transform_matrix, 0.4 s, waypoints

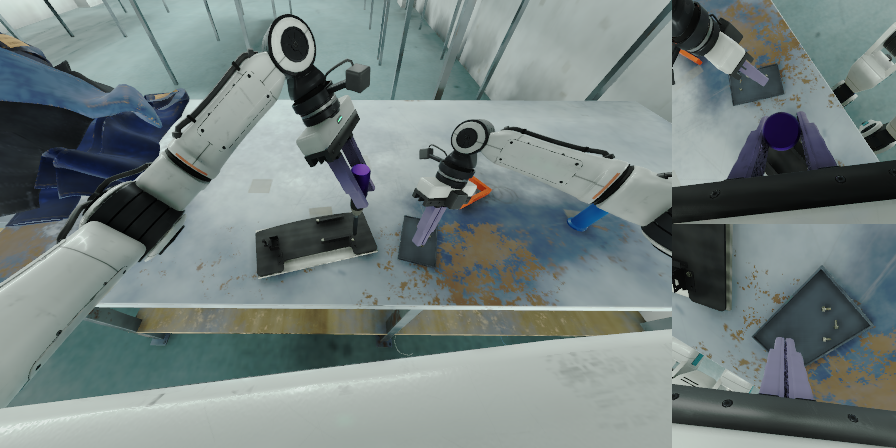R 425 -254 37, -28 20 -94, 19 -94 -26, 2. L 450 -97 198, -24 -44 -86, -88 47 1, 37. Base. Head -6 54. Camera 143 -8 527, 58 -6 -81, -10 -99 0
right matrix: 0.940 0.193 -0.283 0.425 0.255 -0.945 0.205 -0.254 -0.228 -0.265 -0.937 0.037; gripper: 0.002
left matrix: -0.399 -0.885 -0.241 0.450 -0.765 0.466 -0.444 -0.097 0.505 0.008 -0.863 0.198; gripper: 0.037
base: 0.000 0.000 0.000
head: -0.105 0.942

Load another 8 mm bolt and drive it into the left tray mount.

right matrix: 0.888 -0.303 -0.347 0.429 -0.145 -0.899 0.413 -0.251 -0.437 -0.316 -0.842 0.039; gripper: 0.000
left matrix: 0.000 -0.996 -0.090 0.449 -0.817 0.051 -0.574 -0.110 0.576 0.074 -0.814 0.207; gripper: 0.001
